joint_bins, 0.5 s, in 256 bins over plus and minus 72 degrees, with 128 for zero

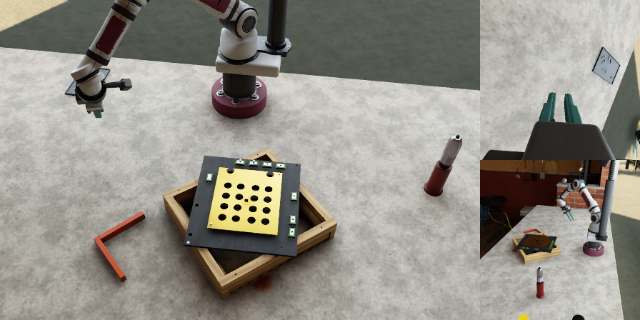R joints 40 42 92 -55 74 29, 231 -353 116, -45 -26 -85, -81 -28 52, 14. Camera 1135 169 966, -67 -10 -73, -15 99 0

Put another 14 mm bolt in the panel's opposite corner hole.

158 127 122 144 121 147 44
